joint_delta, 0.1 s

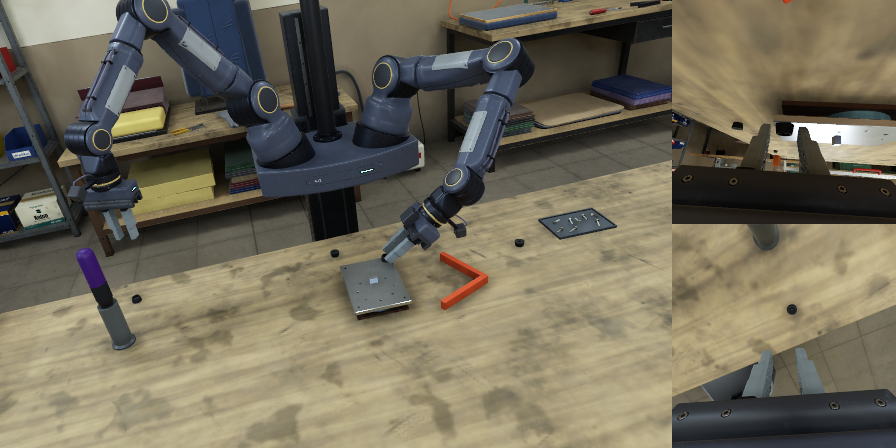R joints 46 23 0 92 -17 52 -18, 348 -548 170, 0 1 -100, -34 -94 -1, 26. L joints 26 70 33 88 -6 39 77, 481 18 46, -13 -75 -65, 99 -17 0, 30. Torso joints 534. Base. Camera 1398 -246 688, -85 14 -50, 23 97 -12

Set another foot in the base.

R519532516488488481507512 L499475497504503518511500 T501 B500500500
